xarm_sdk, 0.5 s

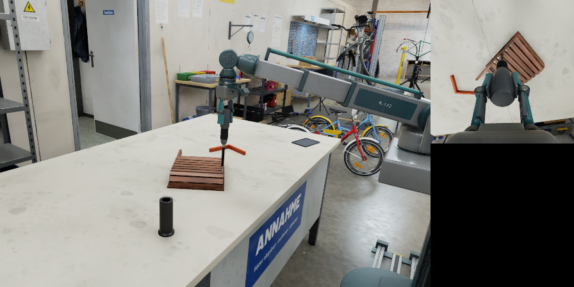R 697 370 250, 0 1 -100, 21 98 1, 36. Base. Camera 84 1383 540, 51 -80 -31, -83 -55 4
arm.set_servo_cartesian([696.5, 369.6, 250.5, 179.6, 0.0, 168.1])
arm.set_gripper_position(323)
base.move(0.0, 0.0, 0.0)

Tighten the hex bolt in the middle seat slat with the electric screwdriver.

arm.set_servo_cartesian([697.0, 370.1, 251.6, 180.1, -0.2, 152.3])
arm.set_gripper_position(236)
base.move(0.0, -0.2, 0.0)
